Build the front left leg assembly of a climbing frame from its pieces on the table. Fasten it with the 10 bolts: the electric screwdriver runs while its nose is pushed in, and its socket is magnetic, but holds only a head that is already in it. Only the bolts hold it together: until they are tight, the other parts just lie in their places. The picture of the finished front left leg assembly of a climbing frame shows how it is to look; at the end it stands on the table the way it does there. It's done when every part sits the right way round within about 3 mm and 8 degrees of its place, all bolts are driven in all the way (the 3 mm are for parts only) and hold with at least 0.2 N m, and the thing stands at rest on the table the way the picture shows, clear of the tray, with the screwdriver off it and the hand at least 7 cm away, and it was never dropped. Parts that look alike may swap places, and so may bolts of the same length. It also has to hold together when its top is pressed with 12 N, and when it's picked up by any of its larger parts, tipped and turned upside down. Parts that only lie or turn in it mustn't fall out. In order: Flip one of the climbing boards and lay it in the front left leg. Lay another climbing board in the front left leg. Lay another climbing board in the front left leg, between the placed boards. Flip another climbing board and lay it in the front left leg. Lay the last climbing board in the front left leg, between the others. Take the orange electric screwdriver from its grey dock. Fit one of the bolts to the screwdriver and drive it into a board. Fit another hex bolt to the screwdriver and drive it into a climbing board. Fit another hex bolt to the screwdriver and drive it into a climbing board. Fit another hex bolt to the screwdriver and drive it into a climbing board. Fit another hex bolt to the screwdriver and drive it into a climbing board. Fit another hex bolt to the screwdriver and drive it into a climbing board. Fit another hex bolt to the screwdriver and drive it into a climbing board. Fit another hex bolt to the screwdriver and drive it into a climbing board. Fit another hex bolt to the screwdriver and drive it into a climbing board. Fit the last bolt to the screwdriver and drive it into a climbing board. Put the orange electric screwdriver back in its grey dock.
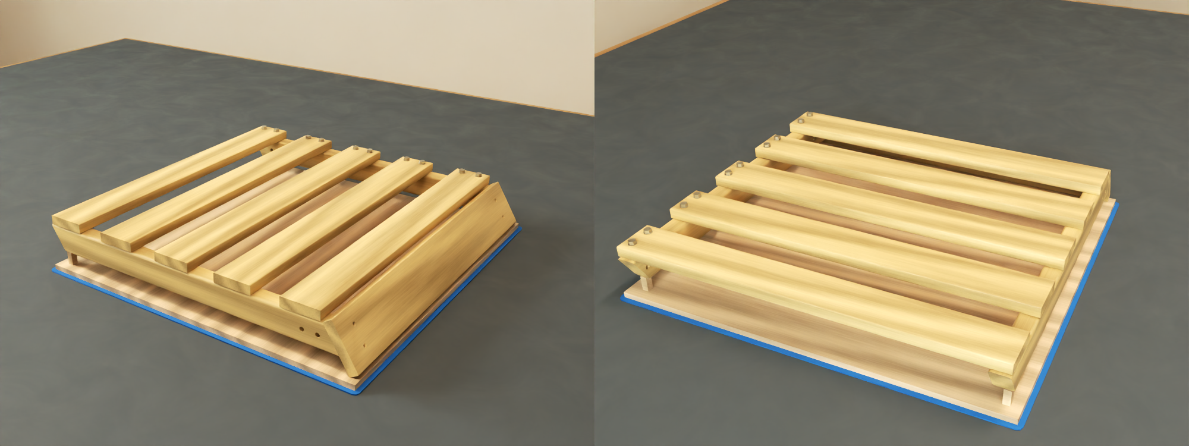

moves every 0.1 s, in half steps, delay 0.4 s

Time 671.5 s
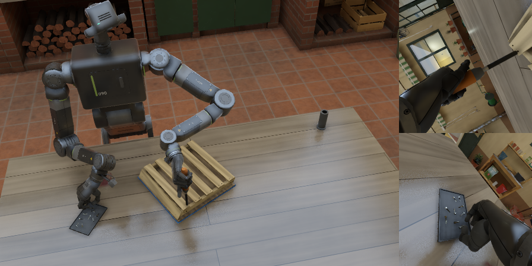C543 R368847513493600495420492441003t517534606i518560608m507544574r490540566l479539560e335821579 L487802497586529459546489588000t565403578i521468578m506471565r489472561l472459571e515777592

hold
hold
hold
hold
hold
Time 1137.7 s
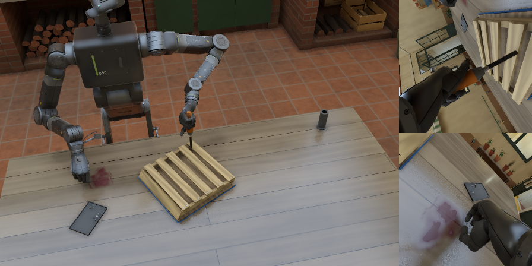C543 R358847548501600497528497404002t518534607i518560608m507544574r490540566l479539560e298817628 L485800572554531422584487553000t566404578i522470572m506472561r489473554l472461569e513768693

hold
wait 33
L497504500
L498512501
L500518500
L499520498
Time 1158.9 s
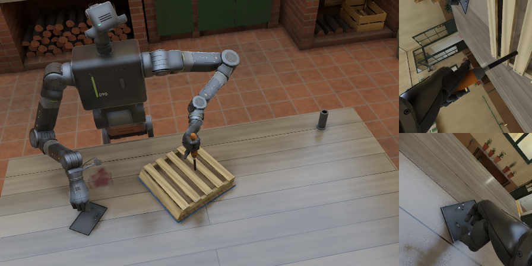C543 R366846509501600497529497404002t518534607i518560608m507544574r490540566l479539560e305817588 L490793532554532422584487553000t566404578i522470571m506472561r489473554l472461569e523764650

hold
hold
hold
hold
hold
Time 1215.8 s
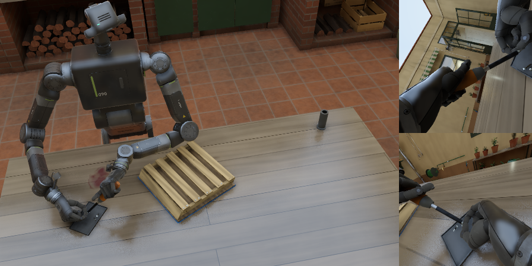C543 R366847499581557511515499401000t518541606i520553608m507545563r490543556l478542551e295812589 L403821492525556421563552558000t566404578i522470571m506472560r489473553l472461568e473813588

L504500499
L503500497
L500496497
L498494501
hold
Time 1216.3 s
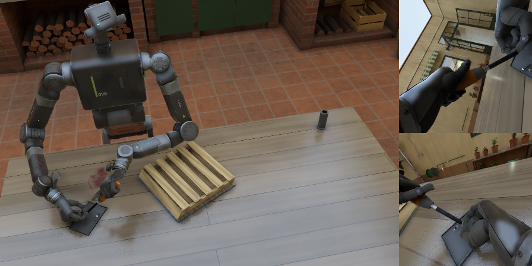C543 R366847499581557511515499401000t519541606i520553608m507545563r490543556l478542551e295812589 L404822493525556421563552557000t566404578i522470571m506472560r489473553l472461568e473813588

L500498503
hold
hold
hold
hold
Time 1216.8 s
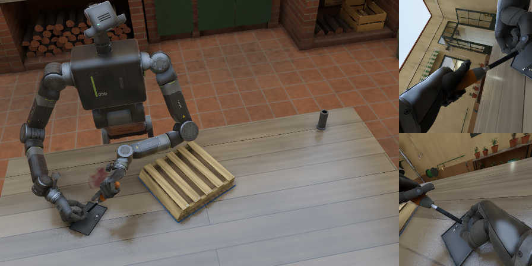C543 R366847499581557511515499401000t519541606i520553608m507545563r490543556l478542551e295812589 L403821493525557421563552557000t566404578i522470571m506472560r489473553l472461568e473813588

R503498500
hold
hold
L501498502
Rt500506496
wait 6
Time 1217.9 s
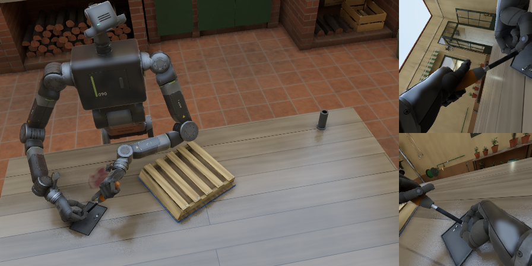C543 R366847499581557511515499401000t519541606i520553608m507545563r490543556l478542551e295812589 L403822493525556421563552557000t566404579i522470571m506472560r489473553l472461568e473813588

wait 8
L501498502
L500498500497502500500
L499496498490510500500
L497494497483518498500
Ri500495497 L495492497480520498500
L495492497480520498500
L495492497480520498500
L493490498480522498500
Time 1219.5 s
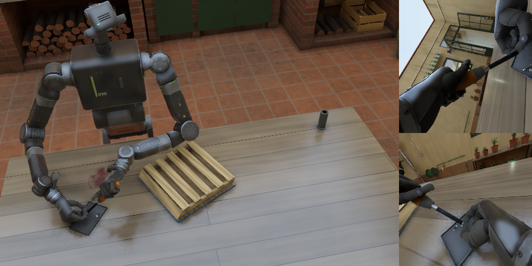C543 R366848499581557511515499401000t518541606i520553608m507545563r490543556l478542551e295812589 L403821492522553418566554552000t566404579i522470571m506472560r489473553l472461568e474813588

L493490498480522498500
L496494498487514500500
L503500500503498503500
L507502502517482505500
L507504505522476505500
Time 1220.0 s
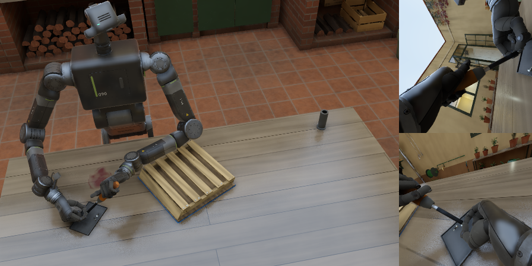C543 R366847499581557511515499401000t518541606i519553608m507545563r490543556l478542551e295812589 L400818491506536407576559528000t566404579i522470571m506472560r489473553l472461568e478812590

L508504507524474504500
L508506507525474503500
L506506508527474504500
L506506508525474506500
L508506509525474506500
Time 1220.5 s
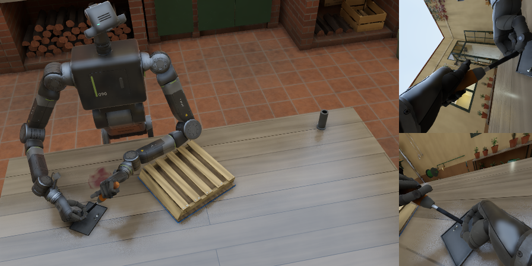C543 R366847499581557511515499401000t518541606i519553607m507545563r490543556l478542551e295812589 L401820491512543410572558538000t566405579i522470571m506472560r489473553l472461568e476813591

L508504509524474504500
L506504508524474504500
L505504509524474504500
L505504509525474506500
L506502511525476506500
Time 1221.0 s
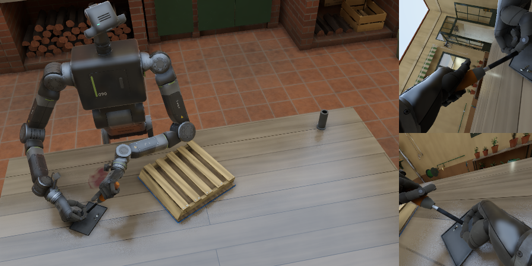C543 R366847499581557511515499401000t518541606i519553608m507545563r490543556l478542551e295812589 L403823493529561426559549564000t566404579i522470571m506472560r489473553l472461568e469815590

L506502511524474504500
L503502510524474504500
L502502509521478504500
L502500506512488503500
hold
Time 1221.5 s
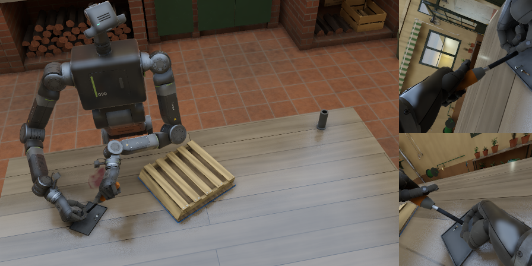C543 R366847499581557511515499401000t518541606i519553608m507545563r490543556l478542551e295812589 L406825496540576449541535584000t566404579i522470571m506472560r489473553l472461568e459817588

L501498502
hold
hold
hold
hold
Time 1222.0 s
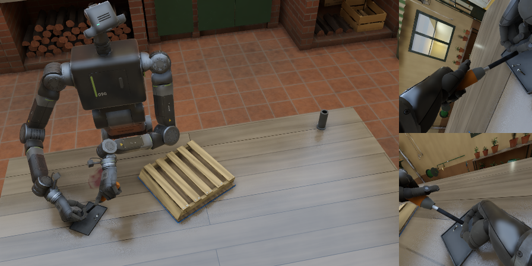C543 R366848499581557511515499401000t518541606i519553608m507545563r490543556l478542551e295812589 L406826499544582463530526592000t566404579i522470571m506472560r489473553l472461568e451817587

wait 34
L503496500
hold
Rt501504498i501497498 L504494502
Rt500501500i500499500
R501500502t500499500i500501500 L508490504
Rt500498500i500502500 L517482505
Rt500497500i500503500 L529470507502498499500
Rt500497500i500503500 L547456511502498493500
Rt499496500i499504500m500499505r500499502l501498502 L565444514503498488500
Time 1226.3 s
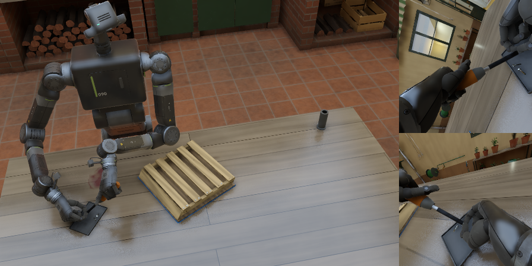C543 R367847499581557511515499401000t518541606i519553608m507545563r490543556l478542551e296812589 L406826499544581463530526592000t566404579i522470571m506472560r489473553l472461568e451817587

Rm500500506r500498506l501497503 L581432517505496483500
Rt499504500i500496500m500499510r500498509l501498508 L587428520507496479500
R503498500500500503500t500505500 L592430519507496477500e551478477
R503498500500502510500t500505500 L598436514506494475500
R507496505500504526500t500504500i500496500 L604450509507494477500
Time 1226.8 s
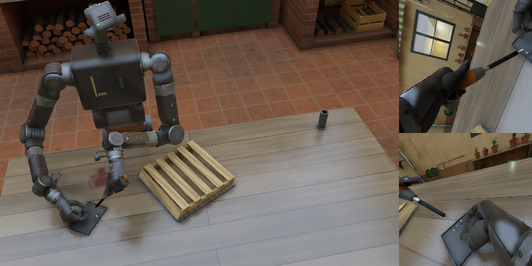C543 R366848499581557511515499401000t518536606i519558608m507544566r490542557l478540552e296812589 L418816501550579464531522593000t566404579i522470571m506472560r489473553l472461568e456816586

R511494507500506541500t500500499i500498499 L606462505507494477500
R513492507500510551500t501503498i501495498m500500498r500500498l500500498 L604472502507496479500
R513492507499512557500t501506496i501493496m500500497r500500497 L600476500505496481500e569474509
R513496507499518562500m500500497r500500497l501500497 L604478499505496481500
R515500506500522567500m500500497r500500497l501501497 L610480499505494478500
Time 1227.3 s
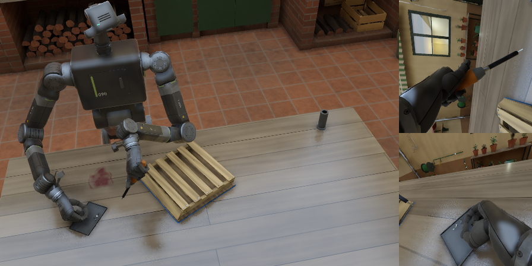C543 R367848499574567510513501401000t517541607i519553608m507544574r490541566l479539559e294811588 L443800505567568470531511595000t566404579i522470571m506472560r489473553l472461568e470811583

R517502509498528565500m500500497r500500497 L615480503505494478500
R520504509498534561500m500500497r500500497l500500498 L619478507505496478500
R517506509496530547500m500500497r500500497l500500498 L613480520507496479500
R513504507496522534500m500500497l500500498 L610482532505496478500e576460560
R505504506498512520500m500500497r500501497l500501498 L606488543504496479500
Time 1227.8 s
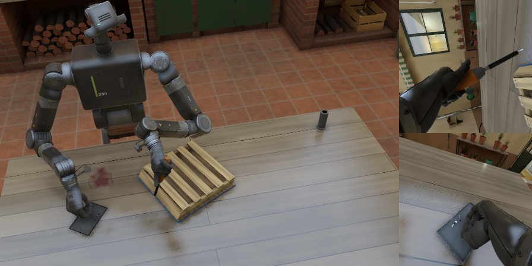C543 R369847501531595503496504400000t517541606i519552608m507544570r490541562l479540556e303815584 L470794505580555476528501596000t566404579i522470571m506472560r489473553l472461568e488805586

Rm500500497l500501498 L604492553505496481500
Rm500501498 L603500558503496485500
Rm500501498r499501499l500501499 L596508559504498489500
L582518552502498493500
Rr500502499 L558526538502498496500e535444567
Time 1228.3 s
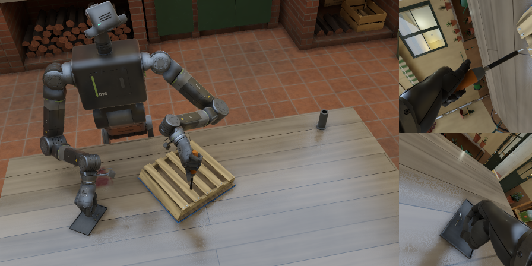C543 R372847503500600497476497403000t517541606i519552608m507544565r490541557l479540552e320819579 L500790512590539481524491597000t566404579i522470571m506472560r489473553l472461568e507795600

L533526522
L513522510
L501514502
L500504500500500500500
hold
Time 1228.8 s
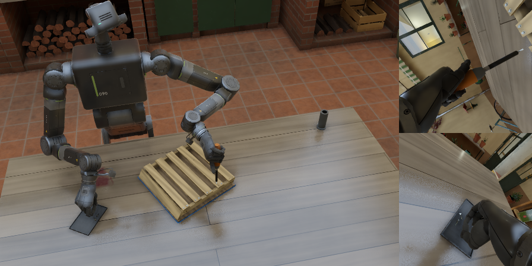C543 R372847504500600497476497403000t517541606i519552608m507545563r490543556l478542551e320819579 L521794524593532484521487597000t566404579i522470571m506472560r489473553l472461568e521781622

hold
hold
hold
hold
hold
hold
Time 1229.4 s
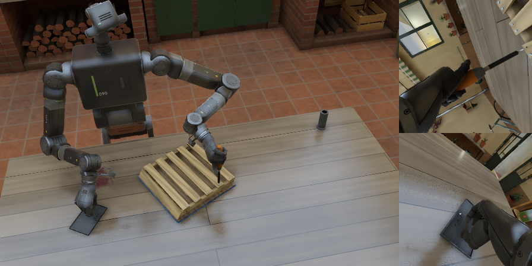C543 R372847503500600497476497403000t517541606i519552608m507545563r490543556l478542551e320819579 L523797525594531484521487597000t566404579i522470571m506472560r489473553l472461568e522779625

hold
hold
hold
hold
hold
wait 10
